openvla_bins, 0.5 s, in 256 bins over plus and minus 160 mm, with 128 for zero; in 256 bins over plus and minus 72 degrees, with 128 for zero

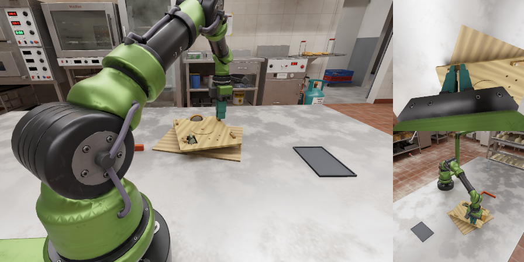R 96 -64 729, 2 90 43, 26 41 -88, 11. Camera 314, -1 -90 -43

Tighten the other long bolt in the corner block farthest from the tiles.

128 128 129 128 113 121 22
